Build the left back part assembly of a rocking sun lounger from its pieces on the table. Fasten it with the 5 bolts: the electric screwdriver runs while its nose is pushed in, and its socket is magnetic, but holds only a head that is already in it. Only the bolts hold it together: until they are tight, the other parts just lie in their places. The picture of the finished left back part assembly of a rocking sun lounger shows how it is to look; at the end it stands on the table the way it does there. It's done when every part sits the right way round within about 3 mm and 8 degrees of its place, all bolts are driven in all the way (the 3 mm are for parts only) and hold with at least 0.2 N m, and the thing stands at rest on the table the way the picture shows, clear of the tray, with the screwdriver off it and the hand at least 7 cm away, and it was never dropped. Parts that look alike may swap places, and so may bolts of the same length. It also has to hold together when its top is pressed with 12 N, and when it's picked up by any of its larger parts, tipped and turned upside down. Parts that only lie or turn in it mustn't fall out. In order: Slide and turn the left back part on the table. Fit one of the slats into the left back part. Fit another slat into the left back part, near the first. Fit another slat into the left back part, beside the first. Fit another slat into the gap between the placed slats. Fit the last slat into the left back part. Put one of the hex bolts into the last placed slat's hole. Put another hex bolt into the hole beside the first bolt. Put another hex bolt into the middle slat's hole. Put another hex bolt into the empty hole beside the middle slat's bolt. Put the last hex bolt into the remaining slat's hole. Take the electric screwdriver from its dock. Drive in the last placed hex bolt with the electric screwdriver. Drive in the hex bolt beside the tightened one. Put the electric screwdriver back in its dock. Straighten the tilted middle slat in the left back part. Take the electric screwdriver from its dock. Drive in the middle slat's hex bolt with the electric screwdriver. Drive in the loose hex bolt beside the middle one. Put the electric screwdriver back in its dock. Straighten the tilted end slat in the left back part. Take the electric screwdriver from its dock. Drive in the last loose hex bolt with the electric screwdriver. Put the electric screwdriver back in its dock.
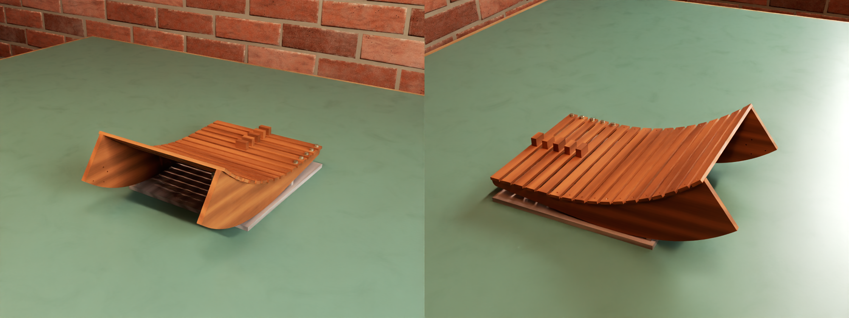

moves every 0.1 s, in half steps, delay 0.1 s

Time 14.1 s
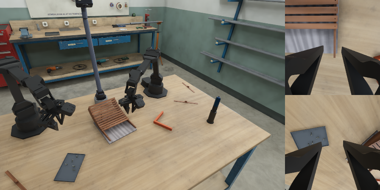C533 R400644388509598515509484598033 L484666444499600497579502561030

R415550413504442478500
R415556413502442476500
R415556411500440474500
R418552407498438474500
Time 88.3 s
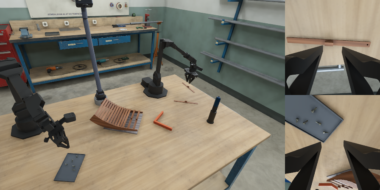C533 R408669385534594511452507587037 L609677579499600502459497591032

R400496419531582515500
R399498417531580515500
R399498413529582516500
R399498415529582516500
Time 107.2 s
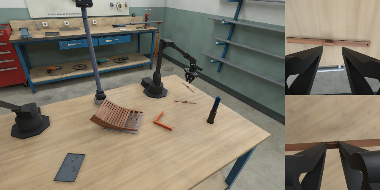C533 R339673317515595526598483505017 L609677579499600502459497591032

R654460501472416476500
R654460507470416475500
R655456515470416475500
R657454519470416475500
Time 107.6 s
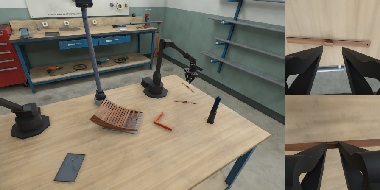C533 R365672318517596522579473556017 L609677579499600502459497591032

R656454527470416475500
R656454535470416475500
R653450541468416477500
R650450549470418477500
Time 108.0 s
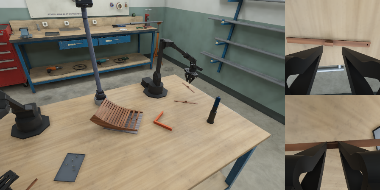C533 R388671324519596519541475587017 L609677579499600502459497591032

R646450556470418477500
R643452564470418477500
R639452570468418479500
R636452578468418479500
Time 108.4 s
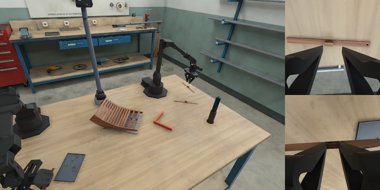C533 R409670334521596516496484599017 L609677579499600502459497591032

R633454584467416481500
R629454587467416481500
R623456593467416481500
R618456598467416481500
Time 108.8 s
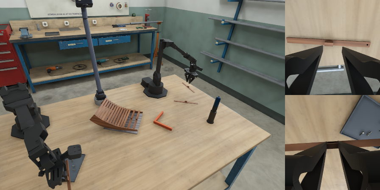C533 R429669348522597513451500587017 L609677579499600502459497591032

R614458604467418481500
R611460608467418483500
R607460613467418483500
R602460619467418483500
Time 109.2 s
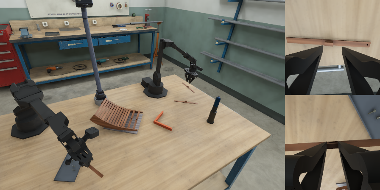C533 R445669364523597510418514555017 L609677579499600502459497591032

R596460623467418483500
R592460626467418483500
R585466630469418485500
R583474633469418487500
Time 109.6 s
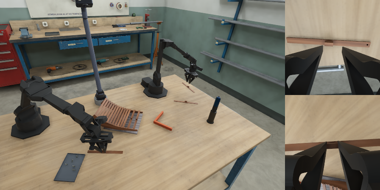C533 R459669384525597506404524511017 L609677579499600502459497591032

R577476637469418489500
R571476638469418489500
R569474638471418489500
R564472640471420489500
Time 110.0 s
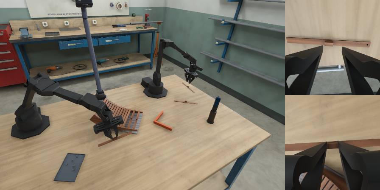C533 R468669406526597504410525464017 L609677579499600502459497591032

R560472644471420489500
R554472647471420489500
R550470649471420489500
R548466649471422491500
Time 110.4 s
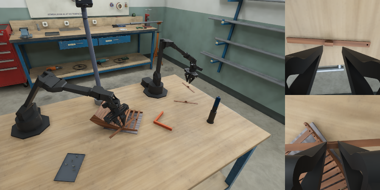C533 R474669425527596501432520430017 L609677579499600502459497591032

R546468644471424491500
R545472638472428494500
R535490611478444494500
R522510574486464495500
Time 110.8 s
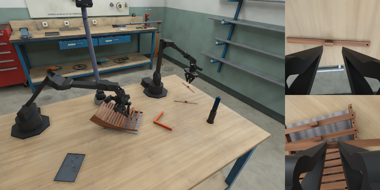C533 R480668447528596498467508406017 L609677579499600502459497591032

R513512537
R509502509
R506494501498498496500
hold
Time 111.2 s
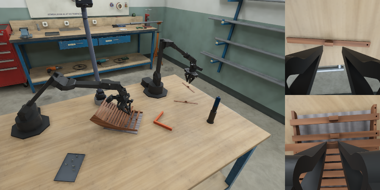C533 R481672454529596497477504403017 L609677579499600502459497591032

R504486500
hold
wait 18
R504484500
R504494494
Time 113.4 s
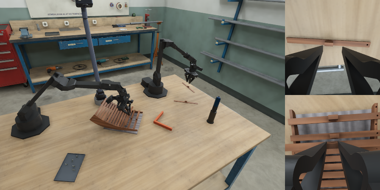C533 R481672454529596497477504403017 L609677579499600502459497591032

R505506488498500496500
R505510486
R505510484
R505506486500502498500
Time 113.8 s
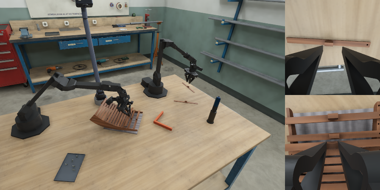C533 R481675454529596497477504403017 L609677579499600502459497591032

R505502486
R505500488
R505498490
R505494492500502496500
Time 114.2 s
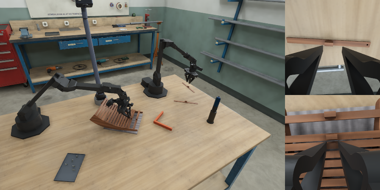C533 R481678453528596497477503403017 L609677579499600502459497591032

hold
R502488494
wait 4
R504476498500502496500
R505458506501500492500
R505446510
R505444512501500490500
hold
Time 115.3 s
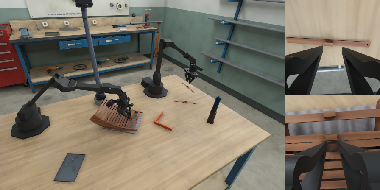C533 R481678453528596497477504403017 L609677579499600502459497591032

hold
R507458511503498490500
R503482506500500496500
R504492504
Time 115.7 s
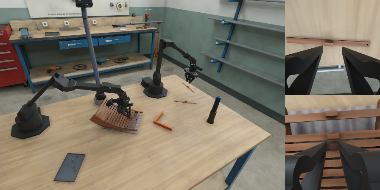C533 R481678454529596497477504403017 L609677579499600502459497591032

R504492504500500498500
hold
hold
R502488504
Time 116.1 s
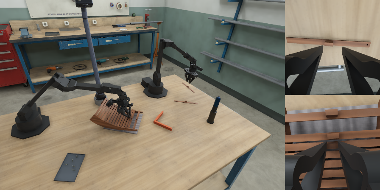C533 R481678454529596497477504403017 L609677579499600502459497591032

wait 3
R502488504500500498514
R502488504500500498513
hold
R504486504
R506464502501500494500
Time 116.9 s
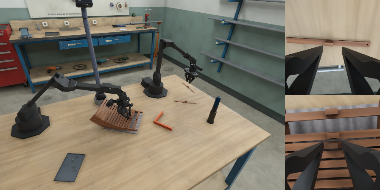C533 R481679454528596497477504403030 L609677579499600502459497591032

R512426503501500488500
R514396501501498486500
R516378501
R516378501501498484505
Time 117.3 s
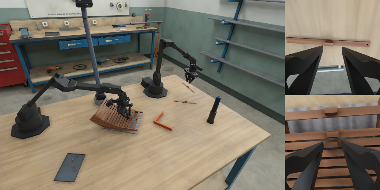C533 R480678454527596497476503403030 L609677579499600502459497591032

hold
hold
R512436501501500488497
hold
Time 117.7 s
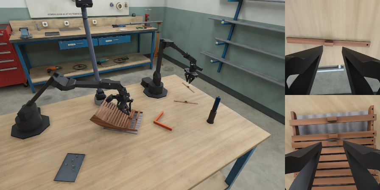C533 R481670454528596497477504403035 L609677579499600502459497591032

hold
hold
hold
hold
hold
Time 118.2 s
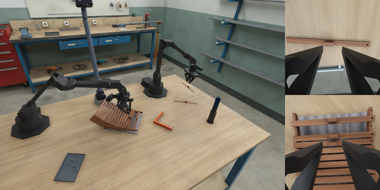C533 R481669454529596497477504403032 L609677579499600502459497591032

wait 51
R508452501
hold
hold
hold
hold
hold
hold
hold
hold
hold
hold
hold
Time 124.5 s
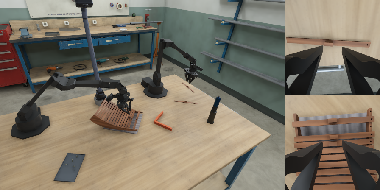C533 R481668454529596497477504403032 L609677579499600502459497591032

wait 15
L508494501
L506510495
L509524491
L507538485
L507540485
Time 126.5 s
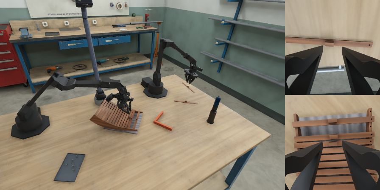C533 R481668454529596497477504403032 L610680578500600503459497591032

L507538491
L504530494
L504518498
L502508498
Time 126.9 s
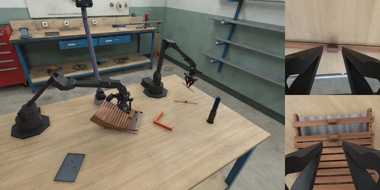C533 R481668454529596497477504403032 L610685577500600503459498591032

hold
hold
L502498498500500498468
hold
